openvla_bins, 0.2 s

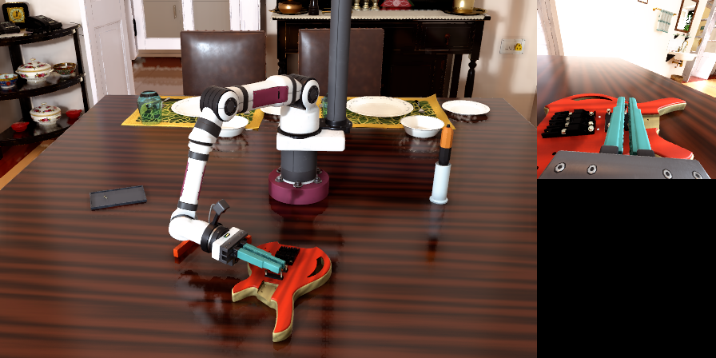R 18 179 1162, 86 32 -40, -50 37 -78, 6. Camera 1467, -1 -91 -42

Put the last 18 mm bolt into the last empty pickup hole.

128 129 128 128 128 128 12
